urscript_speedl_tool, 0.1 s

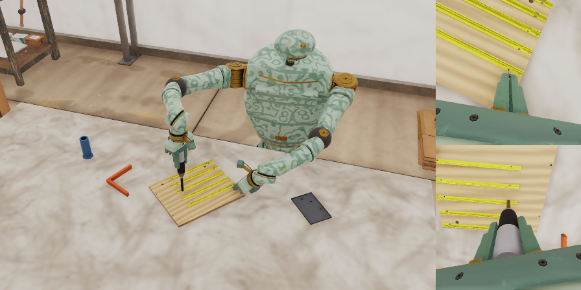R -144 1075 1269, 0 100 0, -64 0 -77, 31. L 76 1213 1277, -51 74 44, 67 1 75, 2. Base. Camera 1240, 0 61 79, 100 0 0

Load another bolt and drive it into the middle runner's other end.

speedl(in_tool([0.000, 0.000, 0.000, 0.00, 0.00, 0.00]), a=5) # right
rq_move(207) # right
speedl(in_tool([0.000, 0.000, 0.000, 0.00, 0.00, 0.00]), a=5) # left
rq_move(255) # left
set_base([0.000, 0.000, 0.00])
